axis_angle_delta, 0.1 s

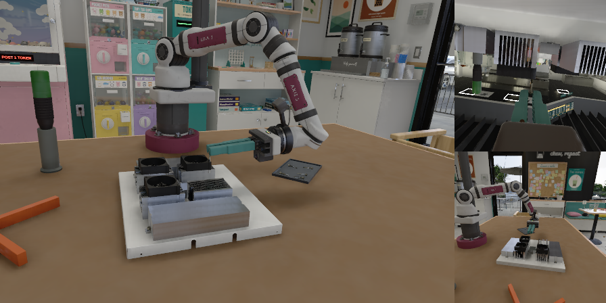R 375 -21 103, -9 -99 -10, 100 -9 -2, 6. Camera 949 -277 298, -85 43 -30, 43 90 5

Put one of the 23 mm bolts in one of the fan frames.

position: -0.1 0.1 -0.2; gripper: 0.0
